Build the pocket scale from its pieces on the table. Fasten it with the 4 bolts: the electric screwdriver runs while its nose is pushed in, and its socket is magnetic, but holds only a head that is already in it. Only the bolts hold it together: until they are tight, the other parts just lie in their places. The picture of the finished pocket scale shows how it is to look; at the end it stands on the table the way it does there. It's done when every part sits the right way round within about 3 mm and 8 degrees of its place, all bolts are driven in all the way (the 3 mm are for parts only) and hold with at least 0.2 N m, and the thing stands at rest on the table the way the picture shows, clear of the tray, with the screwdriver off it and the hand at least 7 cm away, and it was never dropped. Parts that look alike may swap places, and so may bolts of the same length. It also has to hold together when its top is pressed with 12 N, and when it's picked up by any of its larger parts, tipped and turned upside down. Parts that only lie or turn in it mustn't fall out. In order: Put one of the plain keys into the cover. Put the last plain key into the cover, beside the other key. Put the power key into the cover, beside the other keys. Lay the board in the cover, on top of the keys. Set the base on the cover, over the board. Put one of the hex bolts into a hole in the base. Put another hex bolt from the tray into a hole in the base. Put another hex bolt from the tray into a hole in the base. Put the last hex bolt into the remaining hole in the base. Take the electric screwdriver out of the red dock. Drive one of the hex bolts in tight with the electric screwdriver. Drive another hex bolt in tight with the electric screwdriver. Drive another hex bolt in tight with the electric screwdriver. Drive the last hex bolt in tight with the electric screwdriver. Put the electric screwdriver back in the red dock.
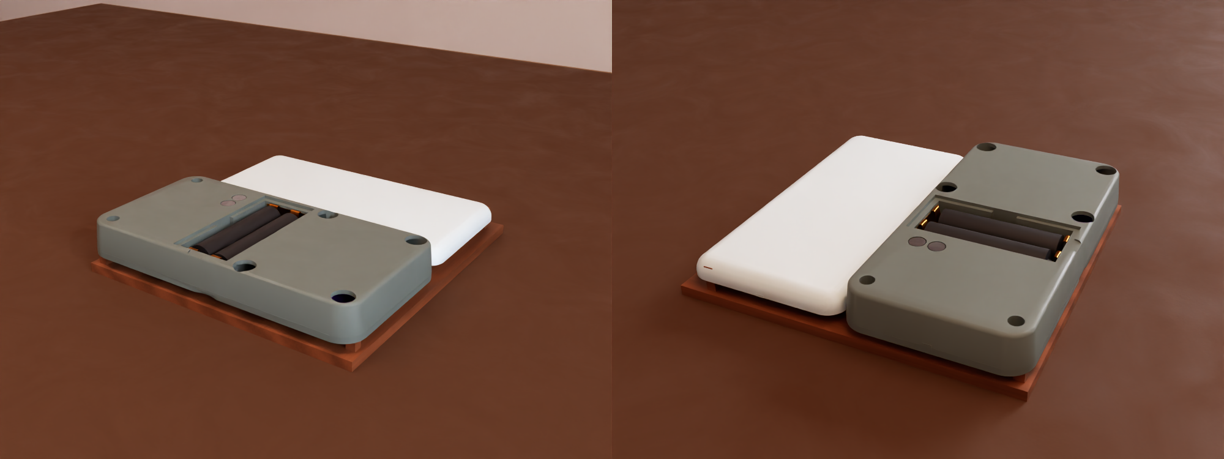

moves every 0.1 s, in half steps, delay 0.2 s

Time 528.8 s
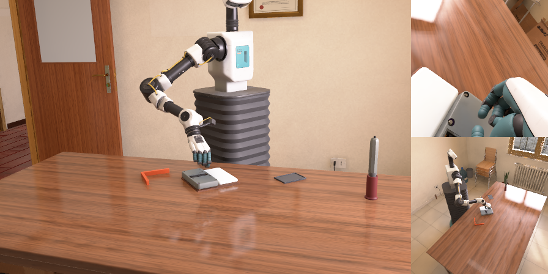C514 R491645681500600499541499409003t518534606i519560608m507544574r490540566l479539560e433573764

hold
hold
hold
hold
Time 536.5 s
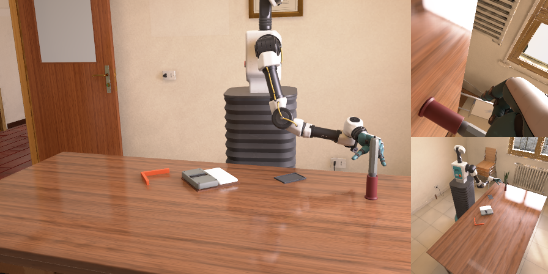C514 R654635652453531417588510454070t515488623i516601625m507544574r490540566l479539560e582607732

R510494485480500513500
R508494487483500510500
R505494491489500507500
hold
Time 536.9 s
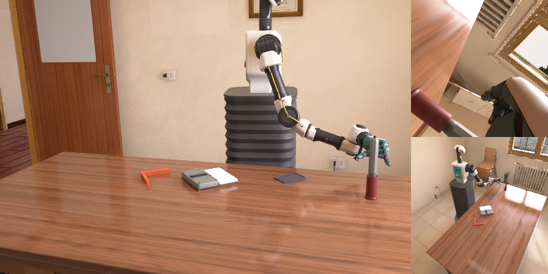C514 R657633648450511414587512451070t515488623i516601625m507544574r490540566l479539560e589605731

hold
hold
hold
hold
hold
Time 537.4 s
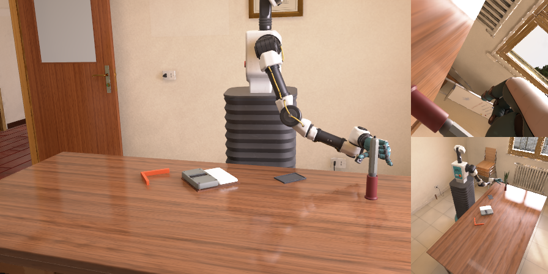C514 R657633647450507414586512451070t515488623i516601625m507544574r490540566l479539560e591604731

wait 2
Ri501504499m499501511r500499505l501500501
Ri503504499m498512532r499502526l501498514
Ri505504499m498541547r497529550l499510538
Rm498554538r496557548l493542546
Rm500544516r499556527l492562527
Rm500523501r500538505l495550504
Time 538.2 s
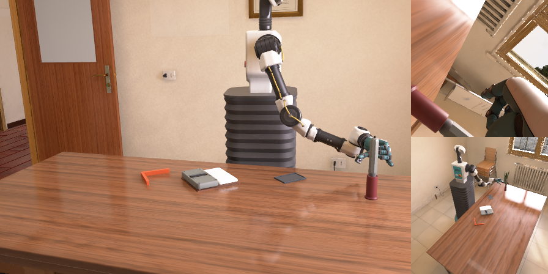C514 R657633647450507414586512451078t515488623i519605624m505556609r489543596l480537578e591604731

Rm500512499r501518498l499526493
Rr500509498l500510495
hold
hold
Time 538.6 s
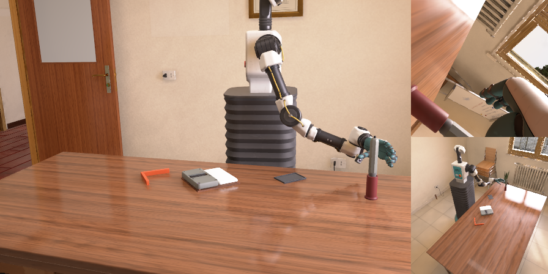C514 R657633647450507414586512451096t515488623i521604625m504603625r488603623l472600605e591604731

hold
Rl500500501
hold
Rl501500500
Rl500501499
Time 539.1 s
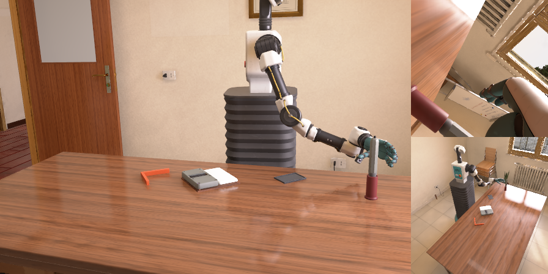C514 R657633647450507414586512451096t515488623i521604625m504606625r488607621l472604602e591604731

hold
hold
hold
hold
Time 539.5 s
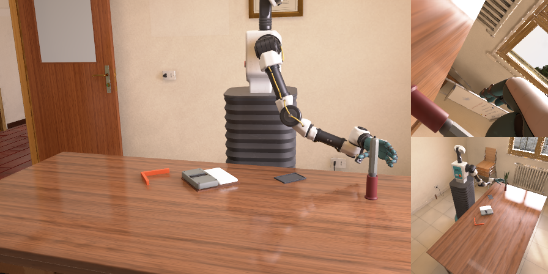C514 R657633647450507414586512451096t515488623i521604625m504606625r488607621l473602604e591604731

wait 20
R498496502
R488498486
R475498464498500500500
R465500449
R459502444
R459500442
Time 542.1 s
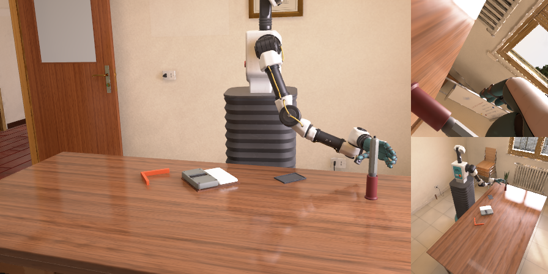C514 R655633643450507414586512451096t515488623i521604625m504606625r488607621l473601604e590603728

R465496447
R470496452
R471500458
R477500465
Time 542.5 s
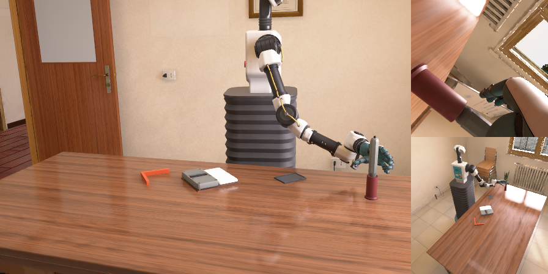C514 R648634632450506414586512451096t515488623i521604625m504606625r488607621l473601604e585601721

R480498469
R483498474
R487496478
R488496484
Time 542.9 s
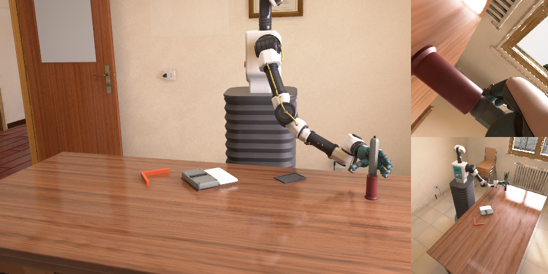C514 R642635622450506414586512451096t515488623i521604625m504606625r488607621l473601604e584599717

R492496487
R495498493
hold
hold
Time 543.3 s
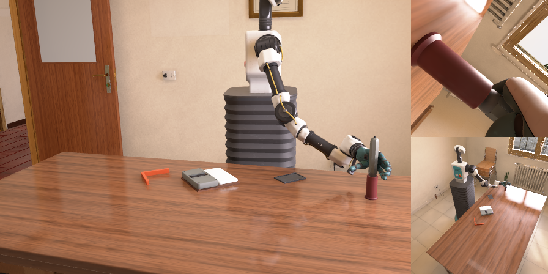C514 R639635618450506414586512451096t515488623i521604625m504606625r488607621l473601604e583597714

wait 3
R498496502t500501500i500498501
Rt505515504i501471502m500487501r500495501l499502499
Rt512537502i500441483m501451486r500465499l500486505
Rt516560490i499441452m501438460r502433471l504453500
Rt512560478i499471440m501454441r503440445l507436472
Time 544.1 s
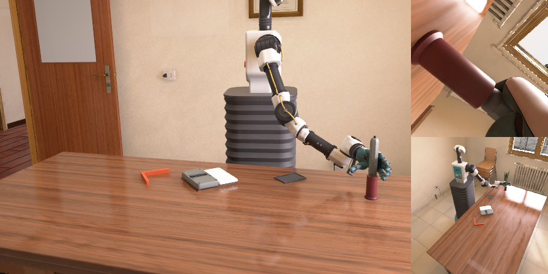C514 R639635618450506414586512451093t516491624i521595627m504603626r488606622l473601604e583597714

Rt506535482i500497461r502471442l504455447
Rt503515488m500498479r501497467l501486453
Rt501509490i500503492m500501490r500502488l500501479
R503496508t501507494i500503492m500502490r500503490l500504488
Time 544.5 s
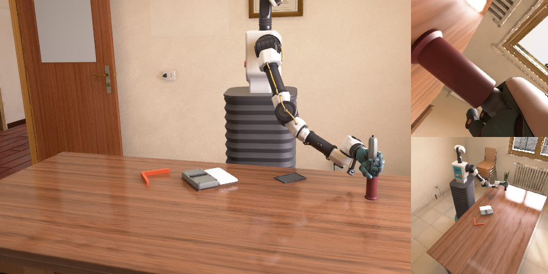C514 R639635617450506414586512451000t532557610i520539573m505539574r490535571l479535578e583597714

Rt501504497i500504491r500504489l500504489
Rt499501499m500504490r500505490l501505488
R503488508t500502498i500505491r499506489l501506488
R505470509t500503498i500505490m501505489r499506488l501506486
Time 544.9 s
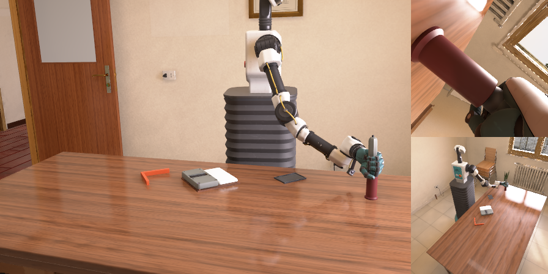C514 R639635617450506414586512451000t534562604i520538570m505538571r490534567l478533565e583597714

R505448507i500506490r499507487l500507486
R501434504i500507489m500506488l500508485
R498428502r499508487
R498430502m500507488r499509487l500508486
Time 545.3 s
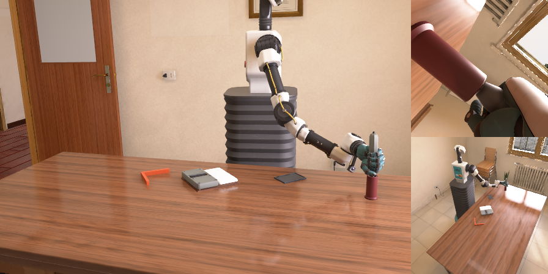C514 R639630617450506414586512451000t535563603i520538569m506537570r490534566l478533564e581597713

R497434504m500508488r499509487
R497442504l501508486
R500452502m500508488r499509486
R500460502l501508485
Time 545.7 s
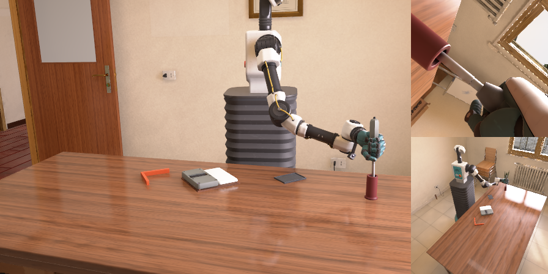C514 R639616618450506413586512451000t535563603i520537568m506537569r490533565l478532563e575596710

R499472504
R497484504
hold
Rr500510487
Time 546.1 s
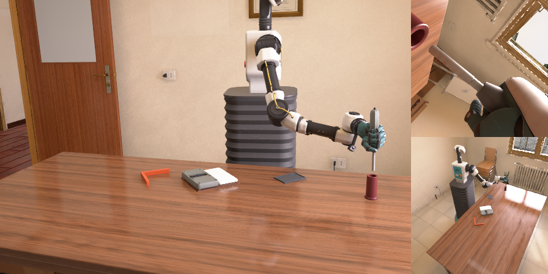C514 R639609618450506413586512451000t535563603i520537568m506536568r491533564l479532562e573594708

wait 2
R500494502502500498500
Rl501508485
R500494502
hold
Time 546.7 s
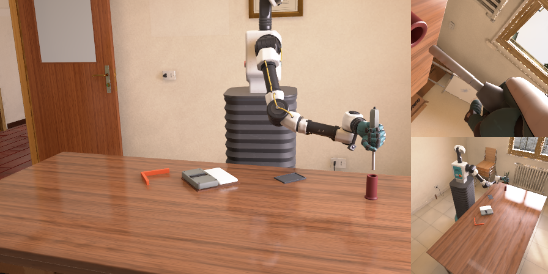C514 R639609618450506414586512451000t535563603i520537568m506536568r491533564l479531562e573594708

hold
Rm499508488r499509486
hold
hold
hold
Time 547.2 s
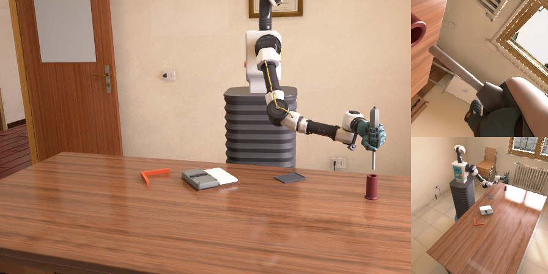C514 R639608618450506414586512451000t535563603i520537568m505536568r491533564l479531562e573594708

Rr498510487
hold
hold
Ri501508491m500509489r499510487
hold
hold
Rl500508486
hold
hold
Rl500508486
hold
Ri500508491
hold
hold
Rl499508486
Rm499509489
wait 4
Rl500508486
hold
hold
R496496512
R488498531502502498500r500510488
R479502550502504498500m500509490
R469506562502504500500
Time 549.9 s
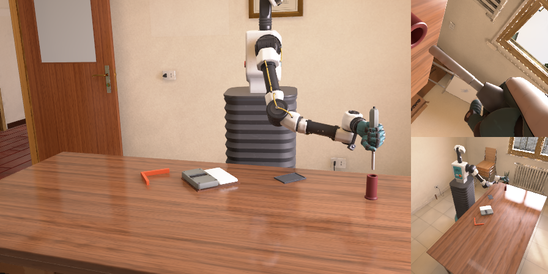C514 R639609618450506414586512451000t535563603i520537568m505536568r491532564l478531561e573594708

R467508566502504500500
R467508566504506499500
R467508564504506499500m500509489r499510487
R467510564504506501500i500508492
